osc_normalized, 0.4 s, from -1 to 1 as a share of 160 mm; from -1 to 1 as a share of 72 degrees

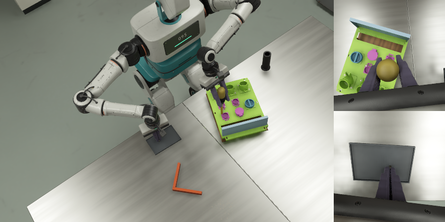R 354 -343 16, -6 1 -100, -17 -98 0, 2. L 476 -34 176, 38 1 -92, 3 -100 0, 35. Base. Camera 1211 -631 1663, -49 21 -85, 58 80 -14

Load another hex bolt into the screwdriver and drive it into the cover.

[0.040, 0.103, 0.153, 0.053, 0.000, 0.107, 1.00, -0.001, -0.002, -0.062, 0.000, 0.000, 0.000, 0.63, 0.000, 0.000, 0.000]
